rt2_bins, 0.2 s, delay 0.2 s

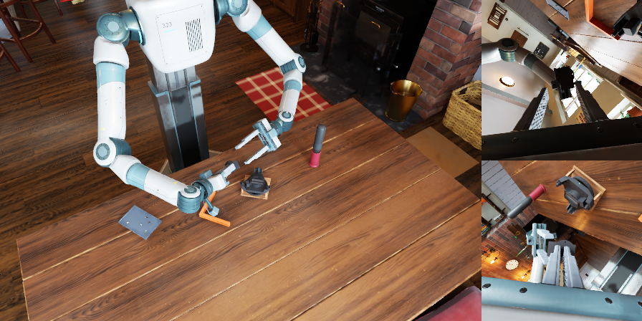R 549 -40 209, -47 81 -36, -56 -59 -58, 7. L 522 34 220, 32 -95 2, 67 21 -71, 58. Base. Camera 1318 -409 1220, -58 31 -75, 49 87 -2

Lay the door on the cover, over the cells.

0 129 148 112 80 111 120 255 127 155 138 154 119 124 140 128 128 128
